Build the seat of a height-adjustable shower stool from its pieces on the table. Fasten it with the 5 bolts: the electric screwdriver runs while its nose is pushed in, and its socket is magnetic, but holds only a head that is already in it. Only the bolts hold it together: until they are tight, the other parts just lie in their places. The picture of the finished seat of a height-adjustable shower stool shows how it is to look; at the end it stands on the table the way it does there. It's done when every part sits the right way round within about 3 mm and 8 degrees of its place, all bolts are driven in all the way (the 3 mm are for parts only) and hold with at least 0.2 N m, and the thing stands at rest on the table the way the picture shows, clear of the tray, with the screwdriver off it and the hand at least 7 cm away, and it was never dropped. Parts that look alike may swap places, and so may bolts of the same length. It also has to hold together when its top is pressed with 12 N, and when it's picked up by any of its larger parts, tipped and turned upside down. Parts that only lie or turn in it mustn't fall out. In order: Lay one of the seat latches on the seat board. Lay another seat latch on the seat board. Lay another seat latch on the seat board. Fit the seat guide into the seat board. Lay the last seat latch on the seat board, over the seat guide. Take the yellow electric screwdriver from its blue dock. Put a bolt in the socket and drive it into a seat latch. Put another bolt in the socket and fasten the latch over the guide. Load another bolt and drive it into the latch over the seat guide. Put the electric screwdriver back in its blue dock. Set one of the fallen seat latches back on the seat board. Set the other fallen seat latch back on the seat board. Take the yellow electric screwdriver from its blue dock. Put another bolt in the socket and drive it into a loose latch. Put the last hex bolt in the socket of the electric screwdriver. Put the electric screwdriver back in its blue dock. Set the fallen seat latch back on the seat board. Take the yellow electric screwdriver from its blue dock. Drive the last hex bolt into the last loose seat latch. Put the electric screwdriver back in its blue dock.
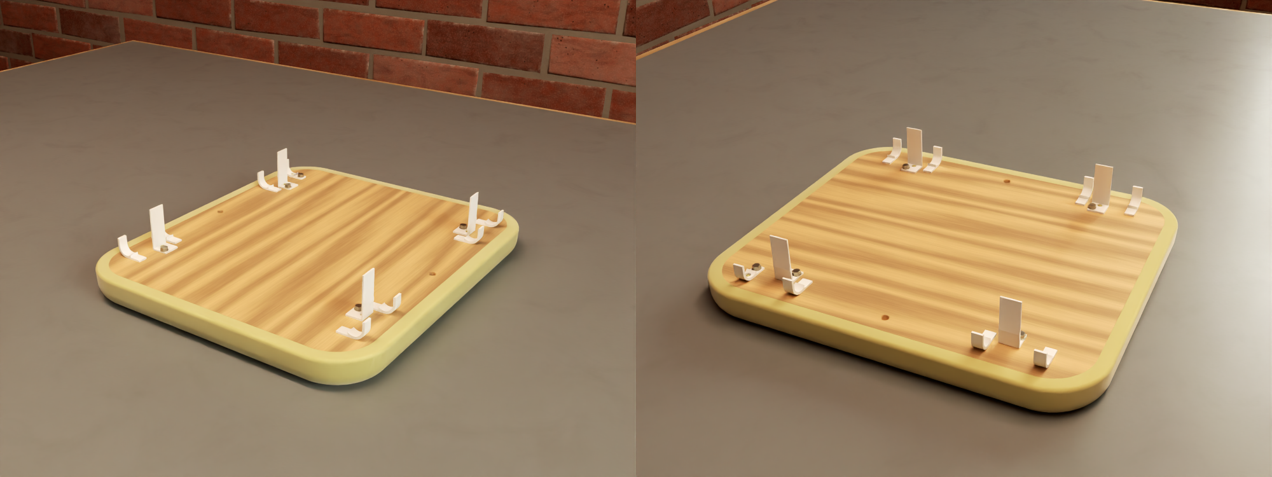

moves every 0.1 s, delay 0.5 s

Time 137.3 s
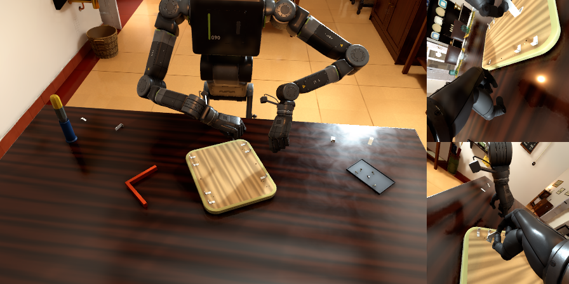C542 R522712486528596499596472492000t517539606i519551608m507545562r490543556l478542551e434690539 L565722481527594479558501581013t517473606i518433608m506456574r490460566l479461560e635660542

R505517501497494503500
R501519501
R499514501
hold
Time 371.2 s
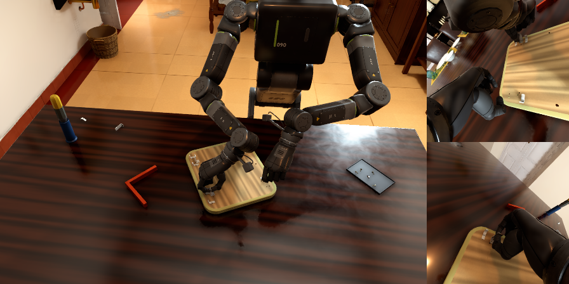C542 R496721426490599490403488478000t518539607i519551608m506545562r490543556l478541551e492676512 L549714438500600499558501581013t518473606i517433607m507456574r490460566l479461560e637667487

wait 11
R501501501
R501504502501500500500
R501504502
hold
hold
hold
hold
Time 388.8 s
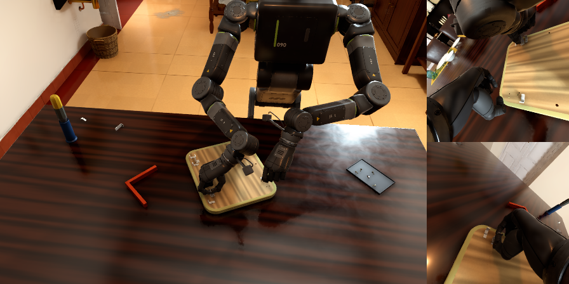C542 R496724426489599491403488478000t517540606i519550607m506545562r490543556l478541551e493677512 L549714438500600499558501581013t518473606i517433607m507456574r490460566l479461560e637667487

hold
hold
hold
Rt505515491
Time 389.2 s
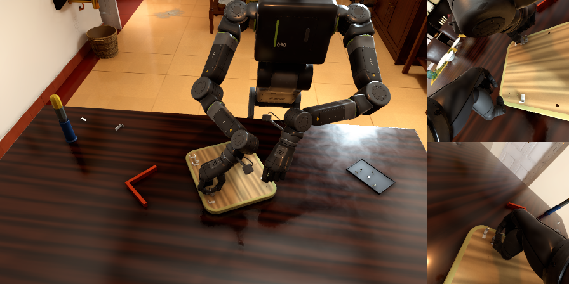C542 R496723426489599491403488478000t517540606i519550607m506545562r490543556l478541551e493677512 L549714438500600499558501581013t518473606i517433607m507456574r490460566l479461560e637667487

hold
hold
hold
hold
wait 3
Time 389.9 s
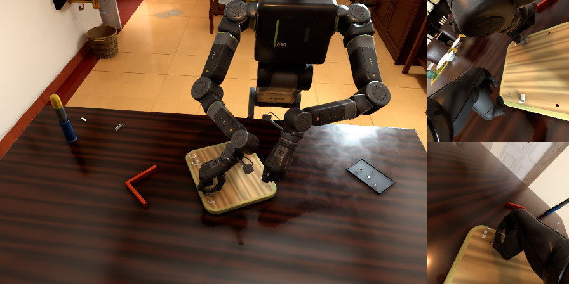C542 R496723426489599491403488478000t517540606i519550607m506545562r490543556l478541551e493677512 L549714438500600499558501581013t518473606i517433607m507456574r490460566l479461560e637667487

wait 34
Ri503489493
hold
hold
hold
hold
hold
hold
hold
hold
hold
hold
hold
hold
hold
hold
hold
hold
hold
hold
hold
hold
hold
hold
R501500500498501501500
R501501500496501501500
R501502500496501501500
hold
R501500501499500501500
hold
R500500501
hold
R500501501
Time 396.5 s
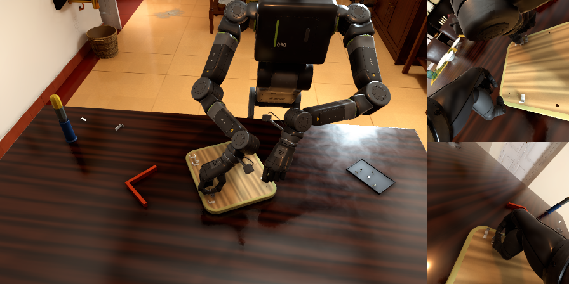C542 R496724426488598487403486480000t517540606i519550607m506545562r490543556l478541551e493678513 L549714438500600499558501581013t518473606i517433607m507456574r490460566l479461560e637667487

hold
R500501501
R500500500
hold
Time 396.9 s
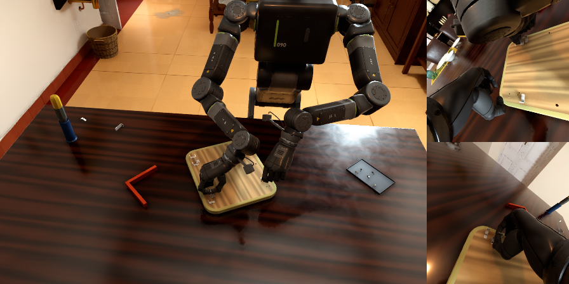C542 R496724426487598486403485480000t517540606i519550607m506545562r490543556l478541551e493678513 L549714438500600499558501581013t518473606i517433607m507456574r490460566l479461560e637667487

hold
R501501501 L501499500
hold
hold
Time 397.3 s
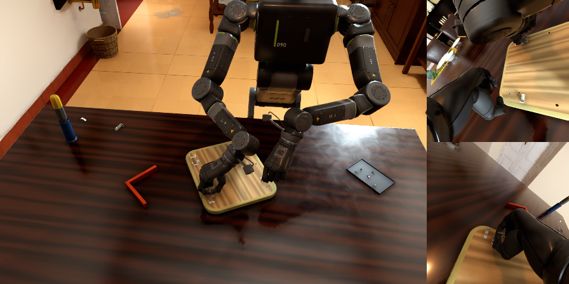C542 R496724426487598486403485480000t517540606i519550607m506545562r490543556l478541551e493678513 L549714438500600499558501581013t518473606i517433607m507456574r490460566l479461560e637667487

hold
hold
hold
hold
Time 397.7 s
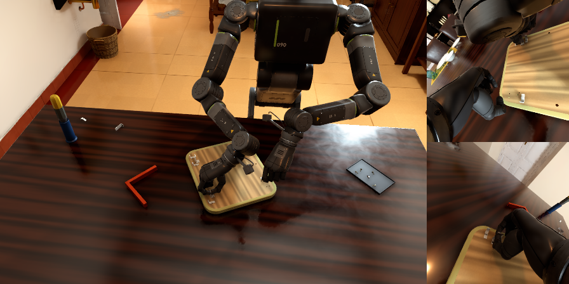C542 R496724426487598486403485480000t517540606i519550607m506545562r490543556l478541551e493678513 L549714438500600499558501581013t518473606i517433607m507456574r490460566l479461560e637667487

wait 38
Rt505515490
hold
hold
hold
hold
hold
hold
hold
hold
hold
hold
hold
hold
hold
hold
hold
hold
hold
hold
hold
hold
hold
hold
Rt504512493i502492496r500501500
Rt504510494i501494497
Rt502506497i500496498
Rt500501500i500499500r500499500
Rt500499500i500500501
Rt500498500i500501500
Rt500497500i500501500
Ri500502499
Rt500498500
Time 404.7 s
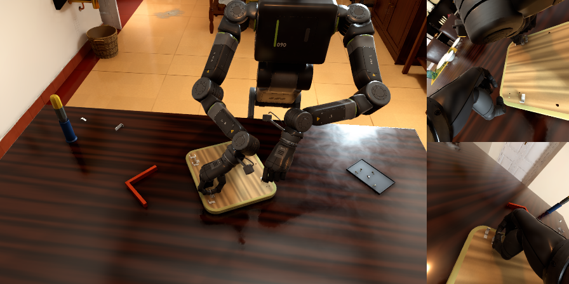C542 R496724426487598486403485480000t518540606i519551608m506545562r490543556l478541551e493678513 L549714438500600499558501581013t518473606i517433607m507456574r490460566l479461560e637667487

R500498501t500499500i499504500m500499502r500500502l500499501
Rt500496500i499507500m500499506r500499504l500499503
Ri499507500m500499508r500499503l500499503
Rm500499507r500499506l501499505
Rm500500505
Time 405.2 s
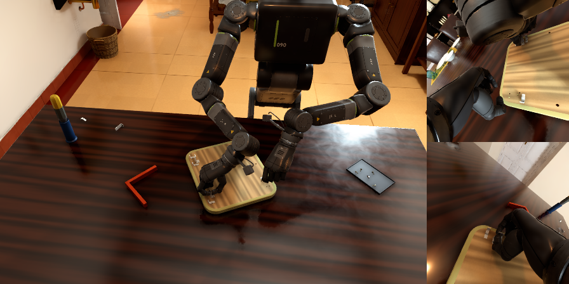C542 R496725426487598486403485480000t517537606i519553608m506545562r490542556l478541551e494678513 L549714438500600499558501581013t518473606i517433607m507456574r490460566l479461560e637667487

Rr500499504l500500503
Rm500501502r500500502l500500502
Rr500500502
Rl500499502
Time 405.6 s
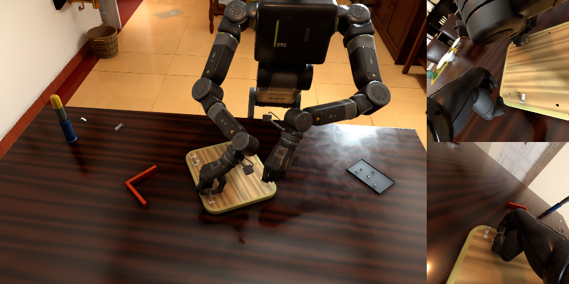C542 R495725426487598486403485480003t517533606i518560608m506543568r490541559l478540554e493678513 L549714438500600499558501581013t518473606i517433607m507456574r490460566l479461560e637667487

Rm500500501
hold
hold
hold
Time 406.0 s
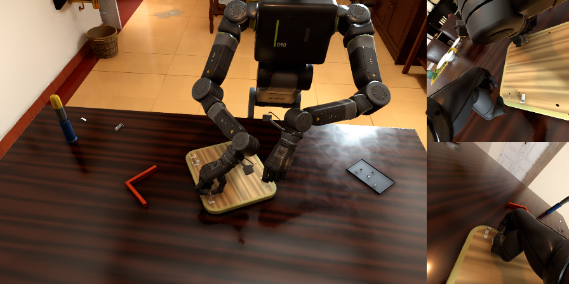C542 R495725426487598486403485480005t517532606i518562608m506543573r490540565l478540558e493678513 L549714438500600499558501581013t518473606i517433607m507456574r490460566l479461560e637667487

hold
hold
hold
hold
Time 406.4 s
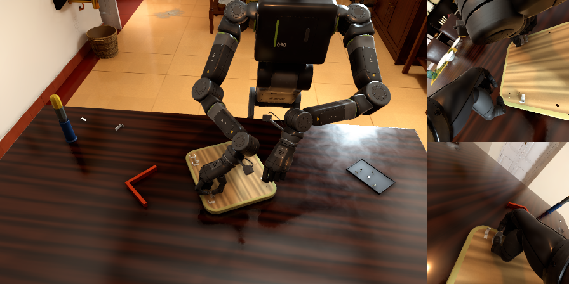C542 R495725426487598486403485480005t517532606i518562608m506543574r490540566l478539560e493678513 L549714438500600499558501581013t518473606i517433607m507456574r490460566l479461560e637667487

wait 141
R501498501502500500500
R501497502507499500500
R501496502509499501500
R501496502508499501500e504491491
R501497502506499501500
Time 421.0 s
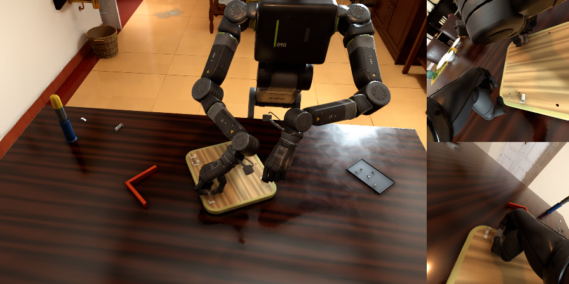C542 R495725426487598486403485480005t517532606i518562608m506543574r490540566l478539560e493678513 L549714438500600499558501581013t518473606i517433607m507456574r490460566l479461560e637667487

R500498502
hold
hold
Rt500505500i500495500
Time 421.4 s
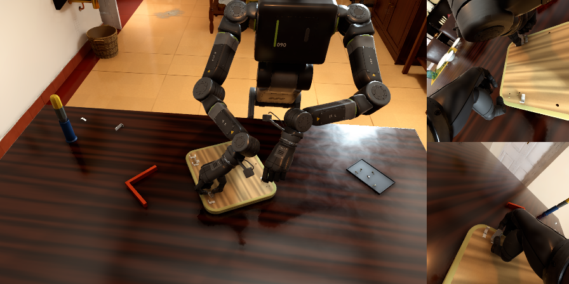C542 R495724427487599495403486478005t517532606i518562608m506543574r490540566l478539560e495677511 L549714438500600499558501581013t518473606i517433607m507456574r490460566l479461560e637667487

hold
Ri501495500
Ri501495500
Ri500495500
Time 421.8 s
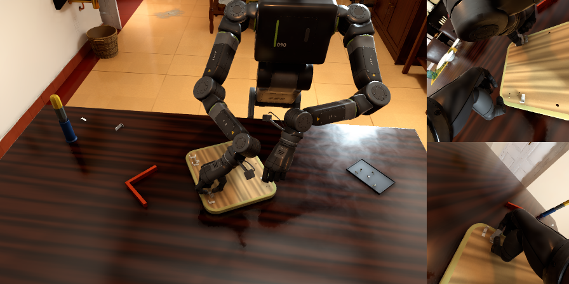C542 R495724427486599499404486477005t517532606i518562608m506543574r490540566l478539560e495675510 L549714438500600499558501581013t518473606i517433607m507456574r490460566l479461560e637667487

Rt500501500i500495499
Rt500502500
Rt500504500
Rt500501499l501500499
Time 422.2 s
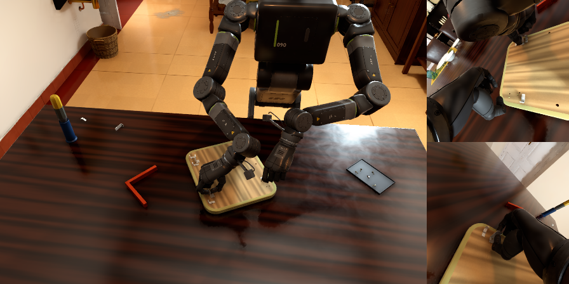C542 R495724427486599499404486477000t517537606i519556608m506543574r490540566l478539560e495675510 L549714438500600499558501581013t518473606i517433607m507456574r490460566l479461560e637667487

Rt501501498i501497498m500500497r500500497l501501498
Rl501500497
Rt501503499i501496498m500500497r500500497
Ri500497499m500500497r500500497l500500498
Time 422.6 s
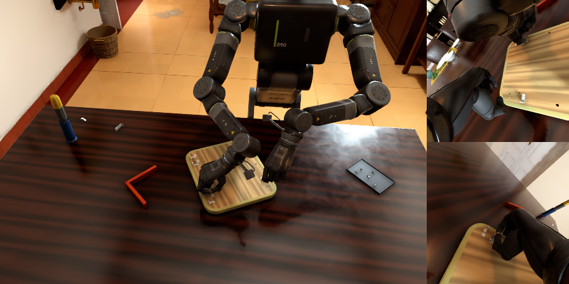C542 R495724427486599499404486477000t517538606i519552608m506543574r490540566l478539560e495675510 L549714438500600499558501581013t518473606i517433607m507456574r490460566l479461560e637667487

Rm500500497r500500497l500500498
Rm500500497l500501498
Rr500501498
Rm500501498l500501499
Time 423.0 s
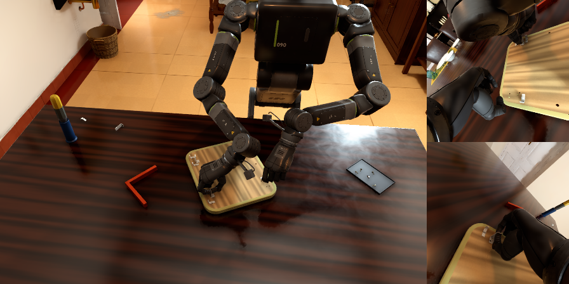C542 R495724427486599499404486477000t518538605i520551607m506543571r490540563l479539557e495675510 L549714438500600499558501581013t518473606i517433607m507456574r490460566l479461560e637667487

Rl500501499
hold
hold
hold
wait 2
